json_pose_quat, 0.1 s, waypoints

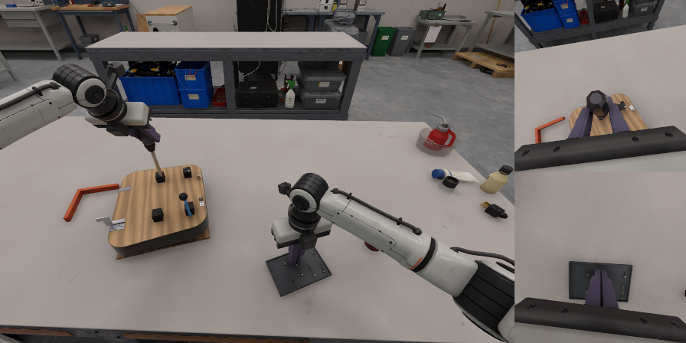R 467 -88 16, 0 0 -100, 31 -95 0, 2. L 712 336 235, 60 0 -80, 0 -100 0, 31. Base. Camera 155 3 596, 75 2 -66, 3 -100 0
{"right": {"position": [0.467, -0.088, 0.016], "rotation": [0.001, 0.987, 0.158, 0.002], "gripper": 0.002}, "left": {"position": [0.712, 0.336, 0.235], "rotation": [0.001, -0.948, 0.002, -0.318], "gripper": 0.031}, "base": [0.000, 0.000, 0.000]}

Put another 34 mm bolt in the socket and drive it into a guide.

{"right": {"rotation": [0.001, 0.986, 0.164, 0.002], "gripper": 0.000}, "left": {"position": [0.713, 0.335, 0.237], "rotation": [0.001, -0.948, 0.000, -0.318], "gripper": 0.021}}
